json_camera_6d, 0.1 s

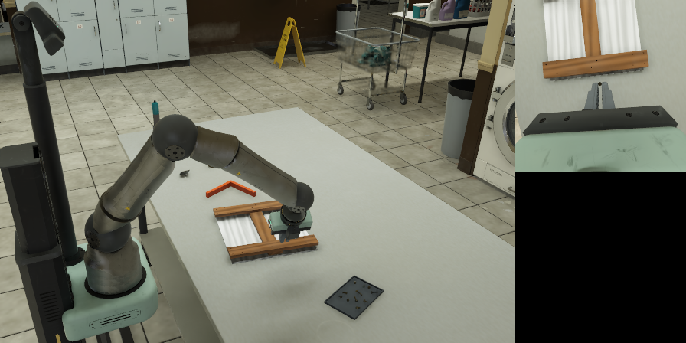R 79 191 1438, -11 56 82, 97 -10 20, 6. Base. Camera 919, 0 -89 -45
{"arm": {"position": [0.079, 0.191, 1.438], "rotation": [-0.197, -0.822, 0.535, 0.974, -0.100, 0.205], "gripper": 0.006}, "base": [0.000, 0.000, 0.000]}

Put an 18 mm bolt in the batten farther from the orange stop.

{"arm": {"position": [0.062, 0.190, 1.461], "rotation": [-0.181, -0.914, 0.364, 0.969, -0.102, 0.224], "gripper": 0.000}, "base": [0.000, 0.000, 0.000]}
